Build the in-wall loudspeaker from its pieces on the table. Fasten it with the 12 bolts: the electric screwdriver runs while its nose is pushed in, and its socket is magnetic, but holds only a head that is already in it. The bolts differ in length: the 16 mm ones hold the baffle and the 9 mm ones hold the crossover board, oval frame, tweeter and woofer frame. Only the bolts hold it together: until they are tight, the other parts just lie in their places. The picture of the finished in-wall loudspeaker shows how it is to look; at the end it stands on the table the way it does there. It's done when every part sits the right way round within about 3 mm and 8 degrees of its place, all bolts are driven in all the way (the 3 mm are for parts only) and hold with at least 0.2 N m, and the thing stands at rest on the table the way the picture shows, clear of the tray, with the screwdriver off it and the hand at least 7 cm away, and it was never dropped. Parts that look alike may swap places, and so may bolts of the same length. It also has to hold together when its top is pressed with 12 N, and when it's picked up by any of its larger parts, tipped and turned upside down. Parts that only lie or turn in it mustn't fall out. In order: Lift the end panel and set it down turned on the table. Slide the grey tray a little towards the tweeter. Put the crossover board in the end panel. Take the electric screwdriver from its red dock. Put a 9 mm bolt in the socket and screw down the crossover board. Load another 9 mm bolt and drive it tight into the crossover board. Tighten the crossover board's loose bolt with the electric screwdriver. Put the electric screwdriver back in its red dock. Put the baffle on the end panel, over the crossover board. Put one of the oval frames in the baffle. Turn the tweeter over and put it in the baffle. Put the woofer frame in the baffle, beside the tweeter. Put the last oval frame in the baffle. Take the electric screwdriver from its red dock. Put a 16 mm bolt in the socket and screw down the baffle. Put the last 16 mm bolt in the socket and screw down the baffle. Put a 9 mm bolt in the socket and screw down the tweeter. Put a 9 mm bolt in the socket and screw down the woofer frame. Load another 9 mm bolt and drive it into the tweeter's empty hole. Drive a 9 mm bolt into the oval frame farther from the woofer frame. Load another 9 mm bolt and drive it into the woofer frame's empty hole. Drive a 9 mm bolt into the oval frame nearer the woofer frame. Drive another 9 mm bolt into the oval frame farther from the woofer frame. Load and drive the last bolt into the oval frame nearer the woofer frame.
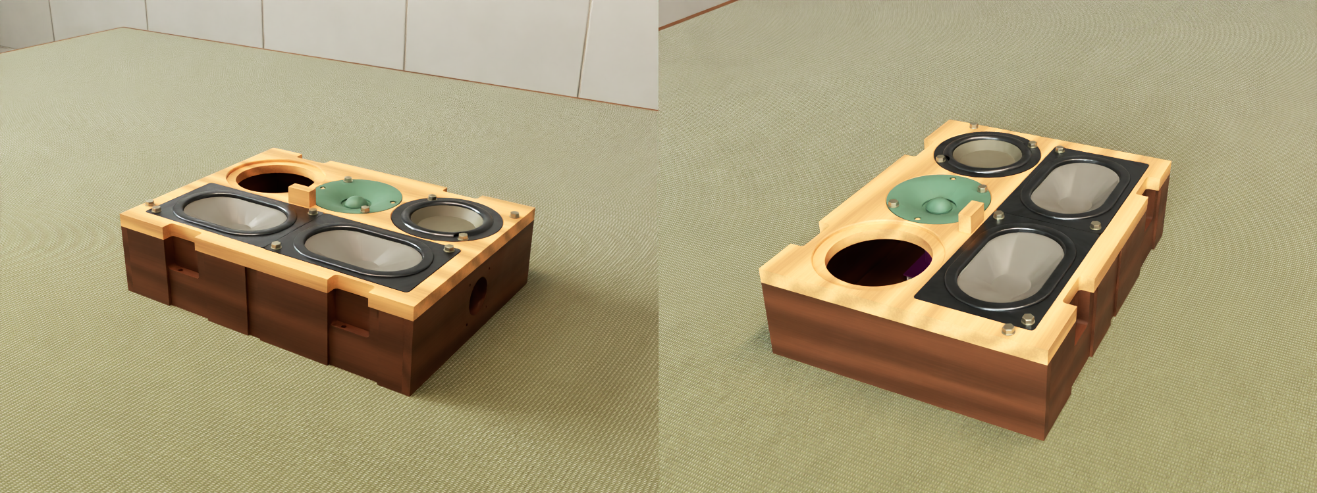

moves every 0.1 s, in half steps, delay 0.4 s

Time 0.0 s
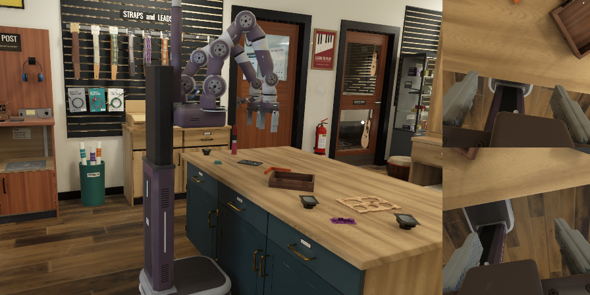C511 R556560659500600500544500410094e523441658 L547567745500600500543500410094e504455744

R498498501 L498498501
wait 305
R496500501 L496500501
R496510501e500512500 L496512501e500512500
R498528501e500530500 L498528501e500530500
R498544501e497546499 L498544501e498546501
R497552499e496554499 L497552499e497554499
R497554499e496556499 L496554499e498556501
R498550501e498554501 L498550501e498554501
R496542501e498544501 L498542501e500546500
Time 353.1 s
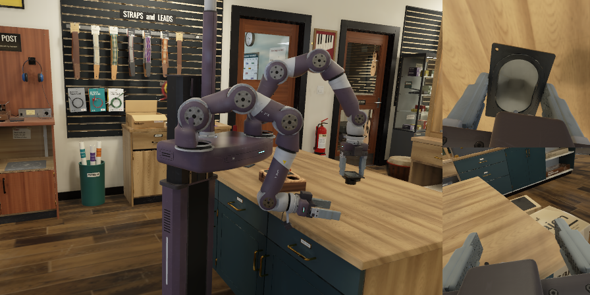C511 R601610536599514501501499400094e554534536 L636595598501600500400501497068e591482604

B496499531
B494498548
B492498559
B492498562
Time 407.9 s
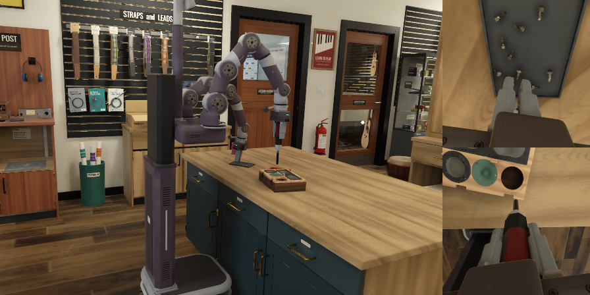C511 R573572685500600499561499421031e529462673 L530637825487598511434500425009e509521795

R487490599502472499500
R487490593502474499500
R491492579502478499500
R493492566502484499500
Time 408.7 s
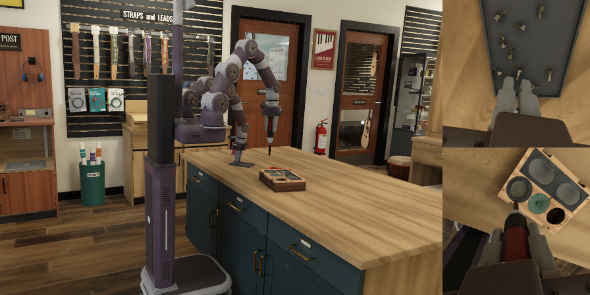C511 R568570724500600499587499451032e528467692 L530637825487599511434500425009e509521795

hold
hold
hold
hold
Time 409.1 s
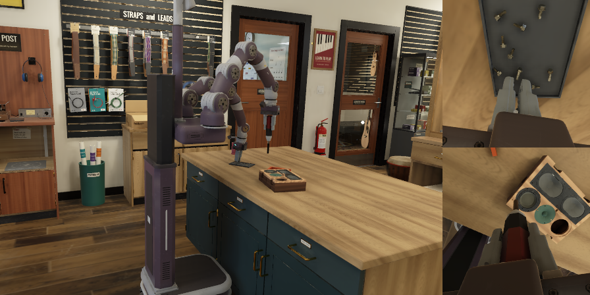C511 R568570734500600500591499458032e528468696 L530637825487599511434500425009e509521795

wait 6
L499498498
L499502498
L499506498500502500500
L497510499
L497508499
L497506499
L499504498
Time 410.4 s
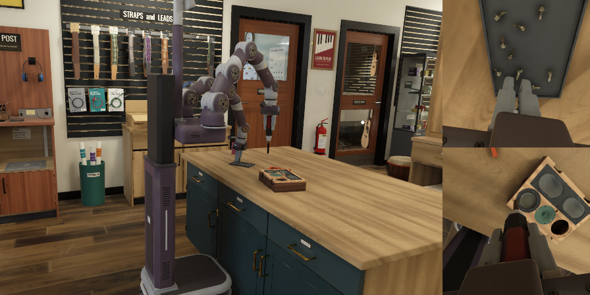C511 R568570734500600500591500458032e528468696 L530637825487599511434500425009e509521795

hold
hold
hold
hold
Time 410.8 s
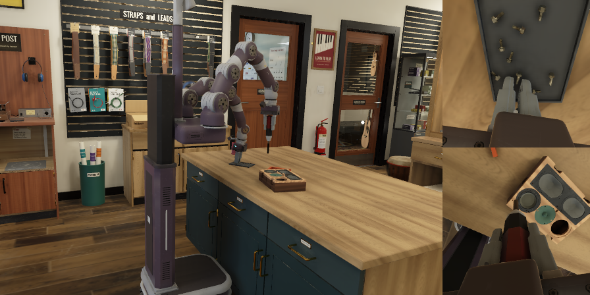C511 R568570734500600500591500458032e528468696 L530639825487599511433500425009e509523795

L499498498500500500497
hold
L497498499502500499497
hold
L499498498500500500500
L499496498500500500508
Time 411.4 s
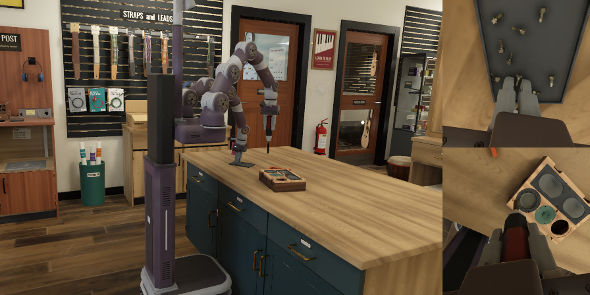C511 R568570734500600500591500458032e528468696 L530639825487599511434500425002e509524795

L499494498
L497490499
L497486499
L499484498
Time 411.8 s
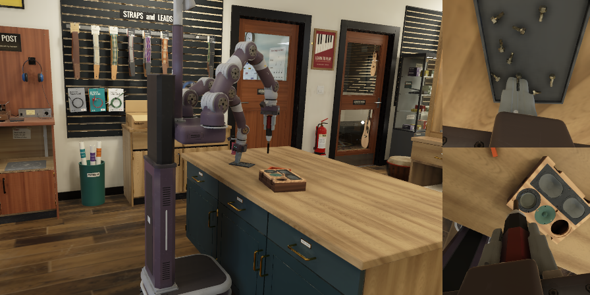C511 R568570734500600500591500458032e528468696 L530639825487598512433500425002e509524795

L499484498
L499488498
hold
hold
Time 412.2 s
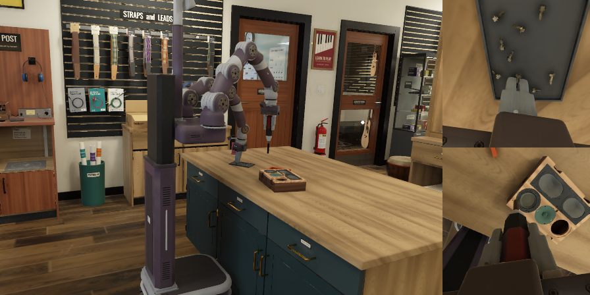C511 R568570734500600500591500458032e528468696 L530638826487598512433500425002e509522795

hold
hold
hold
L499498498500500500490
